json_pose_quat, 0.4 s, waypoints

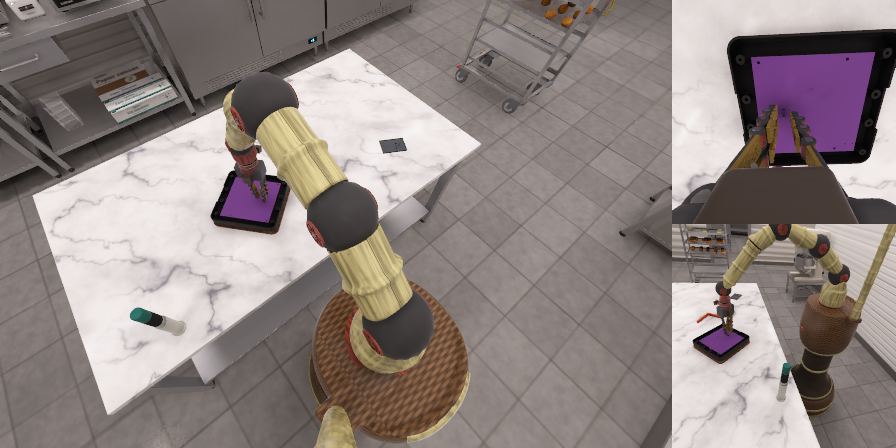R 706 -18 83, 0 0 -100, 74 68 0, 20. Base. Camera 33 151 998, 37 -30 -88, -62 -78 0
{"arm": {"position": [0.706, -0.018, 0.083], "rotation": [0.002, 0.403, 0.915, 0.000], "gripper": 0.020}, "base": [0.000, 0.000, 0.000]}

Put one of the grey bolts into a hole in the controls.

{"arm": {"position": [0.707, -0.019, 0.091], "rotation": [-0.001, 0.405, 0.914, 0.003]}}
